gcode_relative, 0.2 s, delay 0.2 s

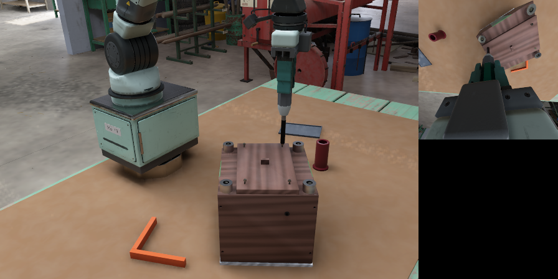R 469 23 353, 0 0 -100, 32 -95 0, 29. Camera 890 -694 634, -61 66 -45, 75 66 -4

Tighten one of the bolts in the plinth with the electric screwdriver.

G91 G1 X0.2 Y-0.1 Z-2.3 A0.0 B0.0 C0.0 S0.1
